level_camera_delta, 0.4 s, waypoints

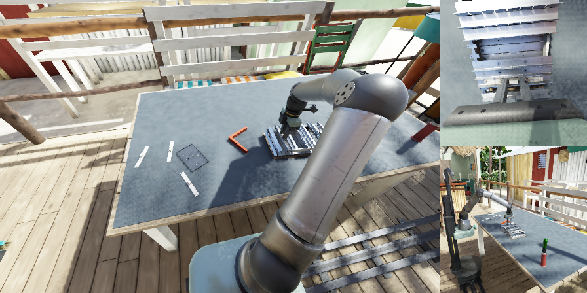R 311 552 581, -1 100 0, 12 0 -99, 24. Base. Camera 629, 0 74 67, 100 0 0

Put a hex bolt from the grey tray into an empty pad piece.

R494480500500500502494
